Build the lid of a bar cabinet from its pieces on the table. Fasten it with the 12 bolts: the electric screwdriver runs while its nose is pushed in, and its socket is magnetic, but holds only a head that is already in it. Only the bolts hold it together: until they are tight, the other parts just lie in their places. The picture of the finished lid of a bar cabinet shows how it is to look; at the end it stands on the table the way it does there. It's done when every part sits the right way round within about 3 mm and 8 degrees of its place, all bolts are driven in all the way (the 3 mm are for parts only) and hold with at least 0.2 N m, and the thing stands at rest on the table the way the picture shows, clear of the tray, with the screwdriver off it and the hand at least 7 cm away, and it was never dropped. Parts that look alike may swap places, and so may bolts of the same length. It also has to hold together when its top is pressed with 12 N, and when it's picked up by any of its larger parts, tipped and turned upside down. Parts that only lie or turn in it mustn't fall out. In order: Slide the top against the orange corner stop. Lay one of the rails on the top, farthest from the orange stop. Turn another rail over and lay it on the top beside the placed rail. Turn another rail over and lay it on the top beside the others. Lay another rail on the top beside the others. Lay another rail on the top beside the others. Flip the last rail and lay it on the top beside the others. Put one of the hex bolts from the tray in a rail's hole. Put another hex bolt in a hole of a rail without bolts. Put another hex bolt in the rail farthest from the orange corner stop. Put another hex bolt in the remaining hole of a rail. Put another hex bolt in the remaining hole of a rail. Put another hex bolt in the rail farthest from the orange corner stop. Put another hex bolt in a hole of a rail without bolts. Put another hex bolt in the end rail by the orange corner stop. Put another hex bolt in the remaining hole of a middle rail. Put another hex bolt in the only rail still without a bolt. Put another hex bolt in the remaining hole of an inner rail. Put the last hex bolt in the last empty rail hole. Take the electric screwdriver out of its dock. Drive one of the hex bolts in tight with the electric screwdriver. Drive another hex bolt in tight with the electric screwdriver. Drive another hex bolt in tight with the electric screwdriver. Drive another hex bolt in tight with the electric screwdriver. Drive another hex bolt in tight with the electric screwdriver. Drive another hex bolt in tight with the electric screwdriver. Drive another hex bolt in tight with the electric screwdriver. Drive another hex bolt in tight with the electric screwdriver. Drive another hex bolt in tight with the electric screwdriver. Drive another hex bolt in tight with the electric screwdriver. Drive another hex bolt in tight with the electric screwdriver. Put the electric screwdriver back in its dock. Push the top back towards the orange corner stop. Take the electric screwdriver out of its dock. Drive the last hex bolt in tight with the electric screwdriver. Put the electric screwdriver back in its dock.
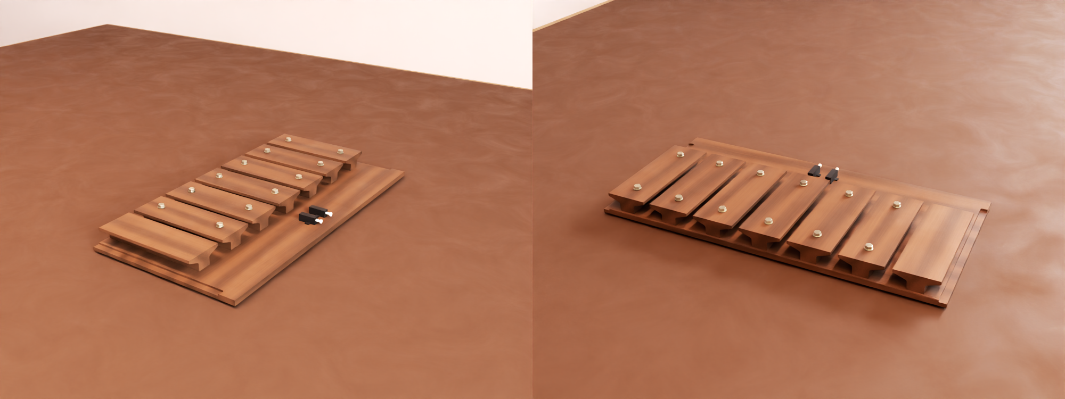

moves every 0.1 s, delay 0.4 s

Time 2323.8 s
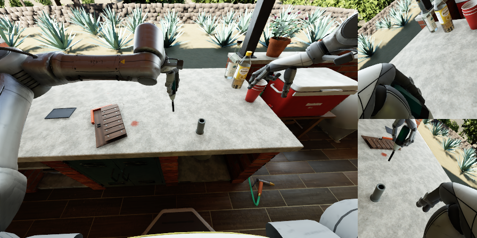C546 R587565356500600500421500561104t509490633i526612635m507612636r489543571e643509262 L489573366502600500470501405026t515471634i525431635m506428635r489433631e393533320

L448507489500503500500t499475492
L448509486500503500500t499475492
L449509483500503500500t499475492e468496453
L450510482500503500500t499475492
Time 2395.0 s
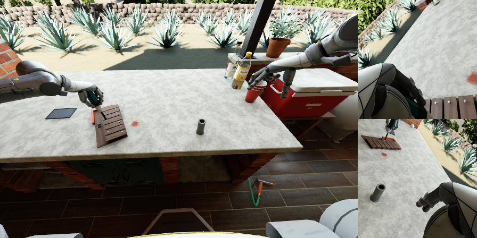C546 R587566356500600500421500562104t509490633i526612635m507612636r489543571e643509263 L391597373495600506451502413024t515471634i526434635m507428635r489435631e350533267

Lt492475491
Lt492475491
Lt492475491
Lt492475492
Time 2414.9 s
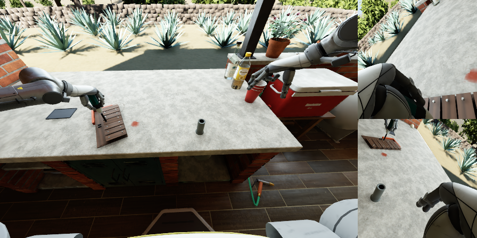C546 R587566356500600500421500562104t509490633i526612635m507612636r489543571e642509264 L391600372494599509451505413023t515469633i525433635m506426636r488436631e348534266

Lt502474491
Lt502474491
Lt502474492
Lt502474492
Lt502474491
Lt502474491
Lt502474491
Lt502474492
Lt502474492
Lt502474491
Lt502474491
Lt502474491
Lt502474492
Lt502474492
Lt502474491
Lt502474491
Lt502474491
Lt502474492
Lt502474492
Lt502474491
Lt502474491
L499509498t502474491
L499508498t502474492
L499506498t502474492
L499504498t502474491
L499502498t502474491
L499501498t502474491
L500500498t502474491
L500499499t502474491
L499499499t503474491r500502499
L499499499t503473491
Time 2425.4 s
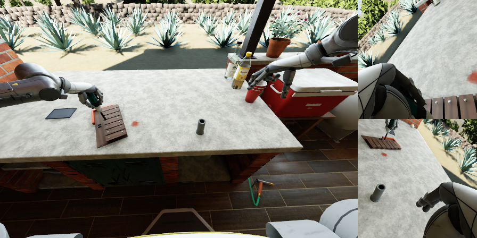C546 R587566356500600500421500562104t509490633i526612635m507612636r489543571e643509263 L391597372493599510451505413024t515469634i525433635m506426636r488436631e349533265

L500498498t503473490
Lt503473490
Lt503473490
Lt503473490
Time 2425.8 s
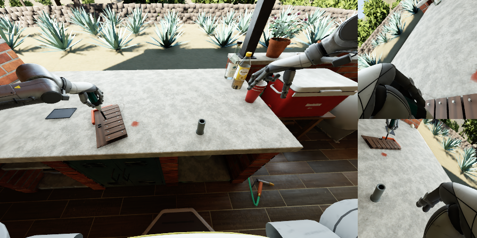C546 R587566356500600500421500562104t509490633i526612635m507612636r489543571e643509263 L391597373490599513451507413024t515469634i525433635m506426636r488436631e349534265

Lt503473490
Lt503473490
Lt503473490
Lt503473490
Lt503473490
Lt503473490
Lt503473490
Lt503473490
Lt503473490
Lt503473490i498512495
Lt503473490
Lt503473490i498512496
Lt503473490
Lt503473490
Lt503473490
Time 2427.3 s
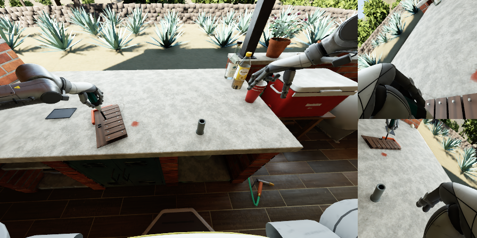C546 R587566356500600500421500562104t509490633i526612635m507612636r489543571e643509263 L391597373491599513451507413024t515469634i525433635m506426636r488436631e349534264

Lt503473490
Lt503473490
Lt503473490
Lt503473490
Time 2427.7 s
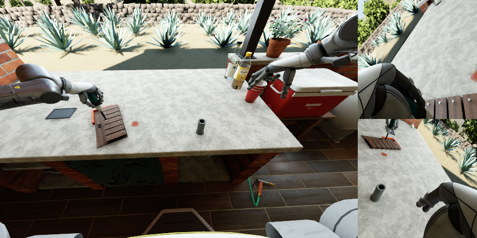C546 R587566356500600500421500562104t509490633i526612635m507612636r489543571e643509263 L391597373491599513451507413024t515469633i525433635m506426636r488436631e349534264

Lt503473490
Lt503473490
Lt503473490
Lt503473490
Lt503473490
Lt503473490
Lt503473490
Lt503473490
Lt503473490
Lt503473490
Lt503473491
Lt503473491
Lt503473490
Lt503473490
Lt503473490
Lt503473490
Lt503473490
Lt503473490
Lt503473490r501504498
Lt503473490
Lt503473490m500512496
Lt503473490
Lt503473490
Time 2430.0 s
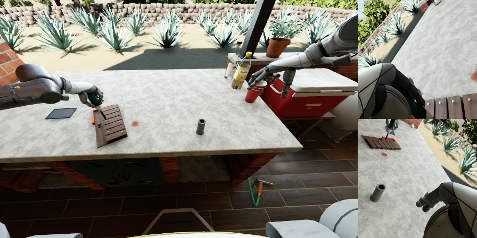C546 R587566356500600500421500562104t509490633i526612635m507612636r489543571e643509263 L391597373491599513451507413024t515469634i525433635m506426636r488436631e349534264

Lt503473490
Lt503473490
Lt503473490
Lt503473490
Lt503473490
Lt503473490
Lt503473490
Lt503473490
Lt503473490
Lt503473490
Lt503473490
Lt503473490
Lt503473490
Lt503473490
Lt503473490
Lt503473490
Lt503473490r500504499
Lt503473490
Lt503473490
Lt503473490
Lt503473490r500503499
Lt503473490
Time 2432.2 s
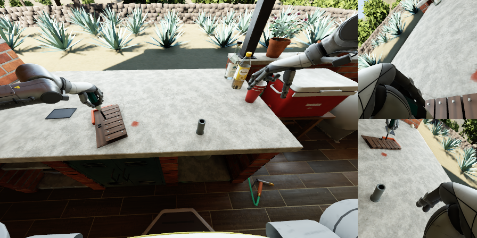C546 R587566356500600500421500562104t509490633i526612635m507612636r489543571e643509263 L391597373491599513451507413024t515469634i525433635m506426636r489436631e349534264

Lt503473490
Lt503473490
Lt503473490
Lt503473490
Lt503473490i499512496
Lt503473490
Lt503473490
Lt503473490
Lt503473490
Lt504473490
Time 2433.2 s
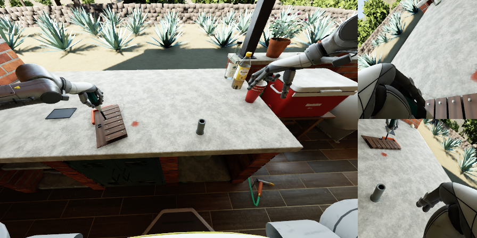C546 R587566356500600500421500562104t509490633i526612635m507612636r489543571e643509263 L391597373491599513451507413024t515469634i525433635m506426636r488436631e349534264

Lt504473490
Lt504473490
Lt504473490
Lt504473490
Lt504473490
Lt504473490
Lt504473490
Lt504473490
Lt504473490
Lt504473490
Lt504473490
Lt504473490
Lt504473490
Lt504473490
Lt504473490
Lt504473490
Lt504473490
Lt504473490
Lt504473490
Lt504473490
Lt504473490
Lt504473490
Lt504473490
Lt504473490
Lt504473490
Lt504473490
Lt504473490
Lt504473490
Lt504473490
Lt504473490
Lt505473490
Lt505473490
Lt505473490r501504498
Lt505473490
Lt505473490
Lt505473490r500505498
Lt505473490
Lt505473490
Lt505473490
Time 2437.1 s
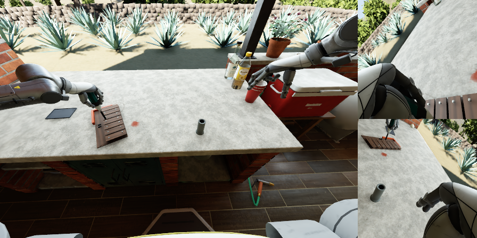C546 R587566356500600500421500562104t509490633i526612635m507612636r489543571e643509263 L391597373491599513451507413023t515469634i526433635m506426636r489436631e349534264

Lt505473490
hold
hold
hold
hold
hold
Li497512496
hold
Lr500504498
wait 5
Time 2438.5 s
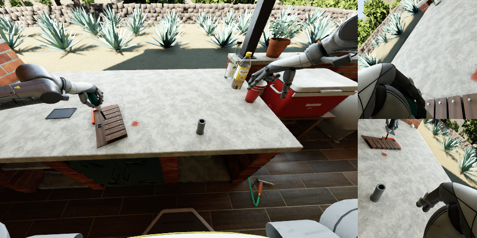C546 R587566356500600500421500562104t509490633i526612635m507612636r489543571e643509263 L391597373491599513451507413024t515469634i524433635m506426636r488436631e349534264

Lr501503499
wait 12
Li499512496
hold
hold
hold
hold
hold
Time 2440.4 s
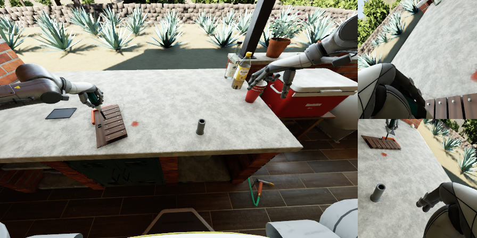C546 R587566356500600500421500562104t509490633i526612635m507612636r489543571e643509263 L391597373491599513451507413024t515469634i525433635m506426636r489436631e349534264

hold
Lm500513496
hold
hold
Lr500504499
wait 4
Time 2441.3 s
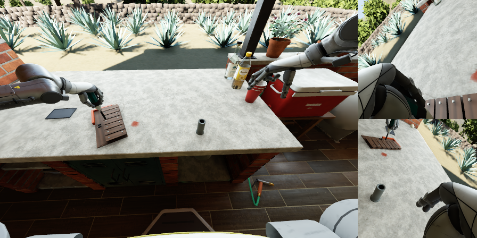C546 R587566356500600500421500562104t509490633i526612635m507612636r489543571e643509263 L391597373491599513451507413024t515469634i525433635m507426636r489436631e349534264

hold
Lt506473490
Lt506473490
Lt506473490
Lt506473490
Lt506473490
Lt506473490
Lt506473490
Lt506473490
Lt506473490
Lt506473490
Lt506473490
Lt506473490
Lt506473490
Lt506473490
Lt506473490
Lt506473490
Lt506473490
Lt506473490
Lt506473490
Lt507473490
Lt507473490
Lt507473490
Lt507473490
Lt507473490
Lt507473490
Lt507473490
Lt507473490
Lt507473490
Lt507473490
Lt507473490
Lt507473490
Lt507473490
Lt507473490
Lt507473490
Lt507473490
Lt507473490
Lt507473490
Lt507473490
Lt507473490
Lt507473490
Lt507473490m499514495
Lt507473490
Lt507473490
Lt507473490m500513495
Lt507473490
Lt507473490
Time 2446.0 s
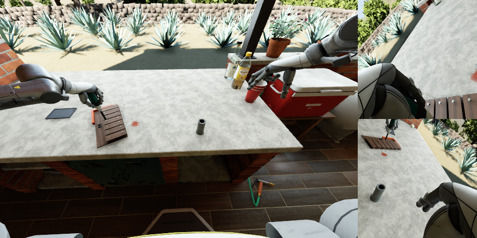C546 R587566356500600500421500562104t509490633i526612635m507612636r489543571e643509263 L391597373491599513451507413023t515469634i525433635m506426636r489436631e349534264

Lt507473490
Lt507473490
Lt507473490
Lt507473490
Lt507473490
Lt507473490
Lt507473490
Lt507473490
Lt507473490
Lt507473490
Lt507473490
Lt507473490
Lt507473490
Lt507473490
Lt507473490
Lt507473490
Lt507473490
Lt507473490
Lt507473490
Lt507473490
Lt507473490
Lt508473490
Lt508473490
Lt508473490
Lt508473490
Lt508473490
Lt508473490
Lt508473490
Lt508473490
Lt508473490
Lt508473490
Lt508473490
Lt508473490
Lt508473490
Lt508473490
Lt508473490
Lt508473490
Lt508473490
Lt508473490
Lt508473490
Lt508473490
Lt508473490
Lt508473490m501513495
Lt508473490
Lt508473490
Lt508473490
Lt508473490
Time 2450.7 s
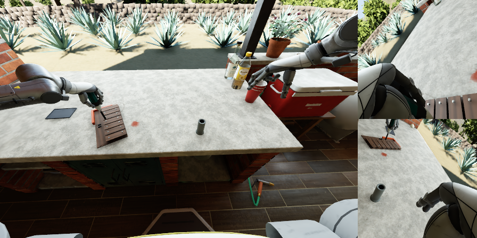C546 R587566356500600500421500562104t509490633i526612635m507612636r489543571e643509263 L391597373491599513451507413023t515469634i525433635m506426636r489436631e349534264

Lt508472490
Lt508472490
Lt508473490
Lt508472490
Lt508472490
Lt508472490
Lt508472490
L500498498t508472490
L500500495501500499500t508472489
L500501493501500498500t508472489
L500500494t508472490
L500499496t508473490
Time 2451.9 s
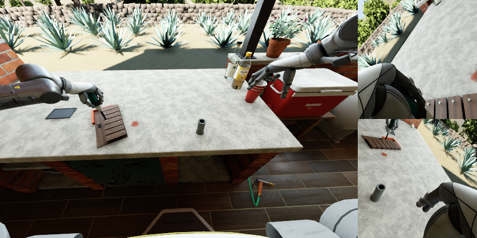C546 R587566356500600500421500562104t509490633i526612635m507612636r489543571e643509263 L391597373491599513451507413023t515469634i525433635m507426636r489436631e349534264

L500499497500500499500t508473490
L500500497t508472490
Lt508472490
Lt509472490
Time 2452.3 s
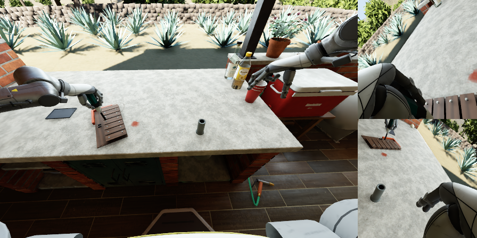C546 R587566356500600500421500561104t509490633i526612635m507612636r489543571e643509263 L391598371492599514451509413023t515469634i525433635m507426636r489436631e348533262

Lt509472490
Lt509472490
Lt509472490
Lt509472489
Lt509472489
Lt509472490m499514495
Lt509473490
Lt509473490
Lt509472490
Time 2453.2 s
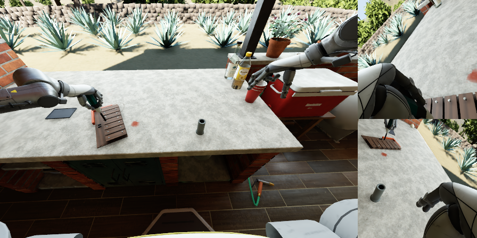C546 R587566356500600500421500562104t509490633i526612635m507612636r489543571e643509263 L391599370493599514451509413023t515469634i525433635m507426636r489436631e348533262

Lt509472490
Lt509473490
Lt509473490
Lt509472490
Lt509472490
Lt509472490
Lt509473489
Lt509473489
Lt509473490i497512496
Lt509473490
Lt509473490
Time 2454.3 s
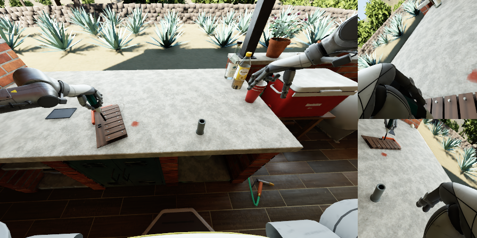C546 R587566356500600500421500562104t509490633i526612635m507612636r489543571e643509263 L391599370493599514451509413023t515469634i525433635m506426636r489436631e348533262

Lt509473490
Lt509473490
Lt509473490
Lt509473490
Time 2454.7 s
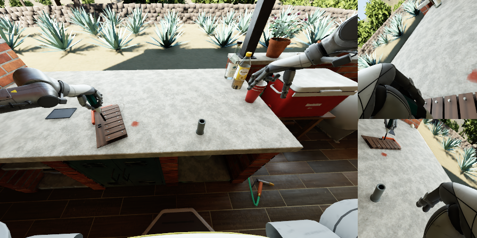C546 R587566356500600500421500562104t509490633i526612635m507612636r489543571e643509263 L391599370493599514451509413024t515469633i524432635m506426636r488436631e348533262

Lt509473490
Lt509473490
Lt509473490
Lt509473490
Lt509473490
Lt509473490
Lt509473490
Lt509473490
Lt509473490
Lt509473490i499512496
Lt509473490
Lt509473490
Lt509473490
Lt509473490
Lt509473490
Lt509473490
Lt508473490
Lt508473490
Lt508473490
L501498498t508473490
L501499498t508473490
L501499499501500500500t508473490
L501500499t508473490
L500500499t508473490
L500501499t508473490
Lt508473490
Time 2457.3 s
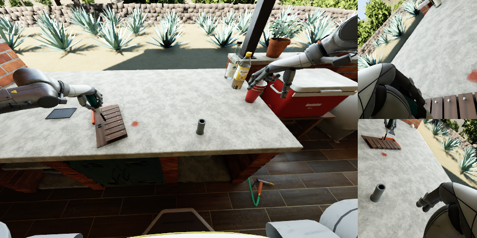C546 R587566356500600500421500562104t509490633i526612635m507612636r489543571e643509263 L391599370493599514451509413023t515469633i525432635m506426636r488436631e348533262

Lt508473490
Lt508473490
Lt508473490
Lt508473490
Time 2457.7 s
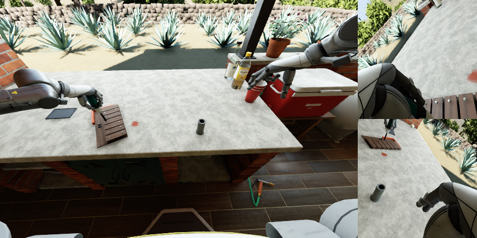C546 R587566356500600500421500562104t509490633i526612635m507612636r489543571e643509263 L391599370493599515451510413023t515469633i525432635m506426636r488436631e348534262

Lt508473490
Lt508473490
Lt508473490
Lt508473490
Lt508473490
Lt508473490
Lt508473490r500504498
Lt508473490
Lt508473490
Lt508473490
Lt508473490
Lt508473490
Lt508473490
Lt508473490
Lt508473490
Lt508473490
Lt508473490
Lt508473490
Lt508473490
Lt508473490
Lt508473490
Lt508473490
Lt508473490
Lt508473490
Lt508473490
Lt508473490
Lt508473490
Lt508473490
Lt508473490
Lt508473490
Lt508473490
Lt508473490
Lt508473490
Lt508473490
Lt508473490
Lt508473490
Lt507473490
Lt507473490
Lt507473490
Lt507473490
L500502499t507473491
L500503499t507473491
L500503499t507473490
L501504499t507473490
Lt507473490
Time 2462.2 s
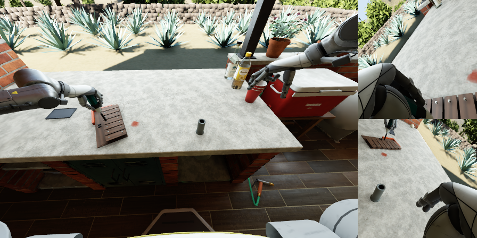C546 R587566356500600500421500562104t509490633i526612635m507612636r489543571e643509263 L391599370493599515451510413023t515469633i525432635m506426636r488436631e348534262

L500504499t507473490
Lt507473491
L500503499t507473491r500503499
L499503499t507473490
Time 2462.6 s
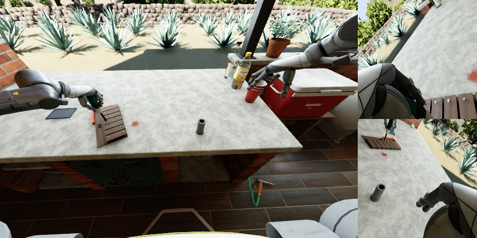C546 R587566356500600500421500562104t509490633i526612635m507612636r489543571e643509263 L391599371493599515451510413023t515469633i525432635m506426636r488436631e348534262

L499504499t507473490
Lt507473490
Lt507474490
Lt507474491
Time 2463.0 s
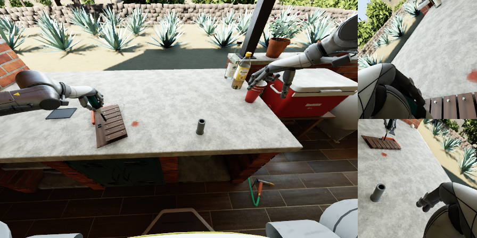C546 R587566356500600500421500562104t509490633i526612635m507612636r489543571e643509263 L391600371493599515451510413023t515469633i525432635m506426636r488436631e348534262

Lt507474491
Lt507474491
Lt507474491
Lt507474491r501503499
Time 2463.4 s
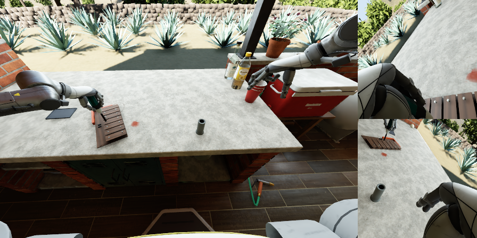C546 R587566356500600500421500562104t509490633i526612635m507612636r489543571e643509263 L391600371493599515451510413023t516468633i525432635m506426636r488436631e348534262

Lt507474491
Lt507474491
Lt507474491
Lt507474491
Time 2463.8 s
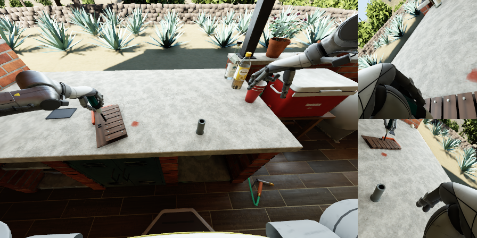C546 R587566356500600500421500562104t509490633i526612635m507612636r489543571e643509263 L391600371493599515451510413023t516468633i525432635m506426636r488436631e348534262

Lt507474491
Lt507474491
Lt507474491
Lt507474491
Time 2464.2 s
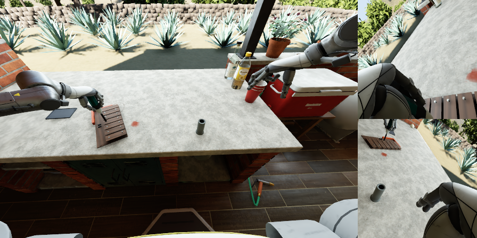C546 R587566356500600500421500561104t509490633i526612635m507612636r489543571e643509263 L391600371493599515451510413023t516468633i525432635m506426636r488436631e348534262

Lt507474491
Lt507474491
Lt507474491
Lt507474491
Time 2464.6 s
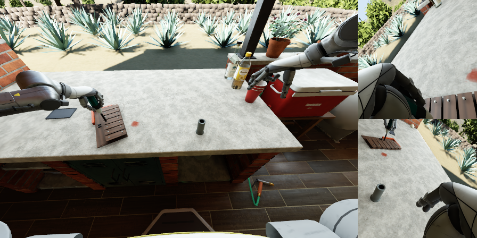C546 R587566356500600500421500562104t509490633i526612635m507612636r489543571e643509263 L391600371493599515451510413023t516468633i525432635m506426636r488436631e348534262

Lt507474491
Lt507474491
Lt507474491
Lt507474490
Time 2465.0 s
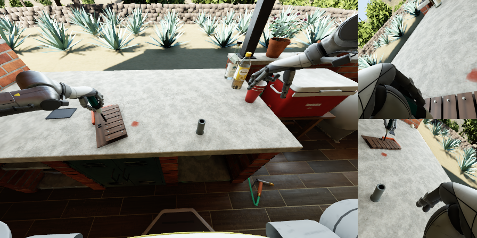C546 R587566356500600500421500562104t509490633i526612635m507612636r489543571e643509263 L391601371493599515451510413023t515468633i525432635m506426636r488436631e348534262

Lt506474490
Lt506474491
Lt506474491
Lt506474491
Lt506474491
Lt506474491
Lt506474491
Lt506474491
Lt506474491
Lt506474491
Lt506474491
Lt506474491
Lt506474491m500515494
Lt506474491
Lt506474491
Lt506474491
Lt506474491
Lt506474491
Lt506474491
Lt506474491
Lt506474491
Lt506474491
Lt506474491
Lt506474491
Lt506474491
Lt506474491
Lt506474491
Lt506474491
L500503499t506474491
L500504499t506474491
Lt506474491
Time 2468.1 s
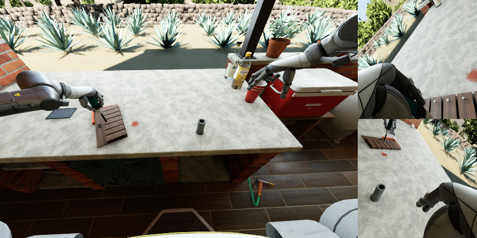C546 R587566356500600500421500562104t509490633i526612635m507612636r489543571e643509263 L391601371493599515451510413023t515469633i525433635m506426636r488436631e348534262

L499504499t506474491
Lt506474491
Lt506474491
L500504498t506474491
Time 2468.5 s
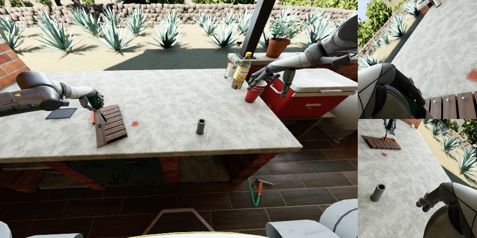C546 R587566356500600500421500562104t509490633i526612635m507612636r489543571e643509263 L391601371493599515451510413023t515469633i525433635m506426636r488436631e348535262

Lt506474491
Lt506474491
Lt506474491
Lt506474491
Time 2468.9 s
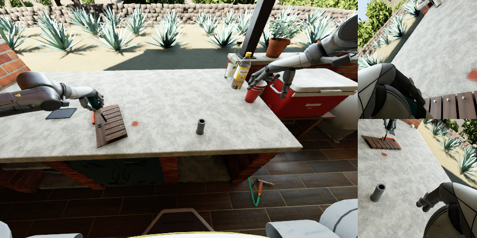C546 R587566356500600500421500562104t509490633i526612635m507612636r489543571e643509263 L391601371493599515451510413023t515469633i525433635m506426636r488436631e348535262

Lt506474491
Lt506474491
Lt506474491
Lt506474491
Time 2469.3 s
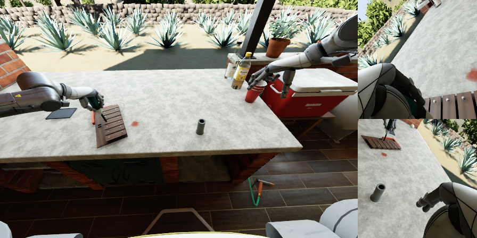C546 R587566356500600500421500562104t509490633i526612635m507612636r489543571e643509263 L391601370493599515451510413023t515469633i525433635m506426636r488436631e348535262

L499504499t506474491
Lt506474491
L500504499t506474491
L500504499499500499500t506474491
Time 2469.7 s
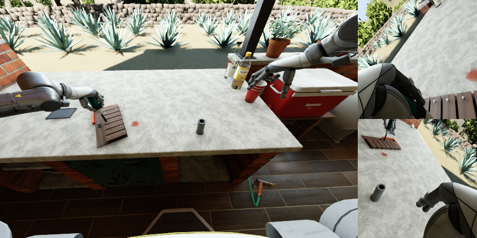C546 R587566356500600500421500562104t509490633i526612635m507612636r489543571e643509263 L391601370493599515451510413023t515469633i525433635m506426636r488436631e348535262

Lt506474491
L499504499t506474491m500514495
Lt506474491
Lt506474491
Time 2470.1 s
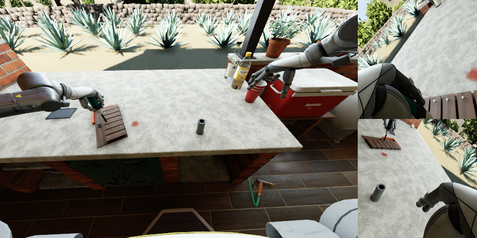C546 R587566356500600500421500562104t509490633i526612635m507612636r489543571e643509263 L391602371493599515451510413023t515469633i525433635m506426636r488436631e348535262

Lt506474491
L499504498499500499500t506474491
hold
hold
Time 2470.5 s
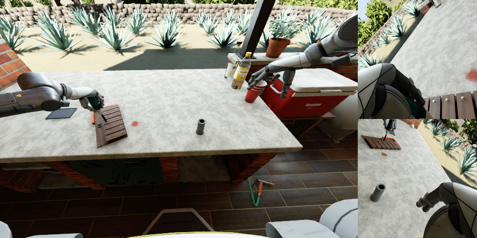C546 R587566356500600500421500562104t509490633i526612635m507612636r489543571e643509263 L391602371494599515451510413023t515469633i525433635m506426636r488436631e348535262

L500504499r500502499
hold
L500504499499500499500
L499504499
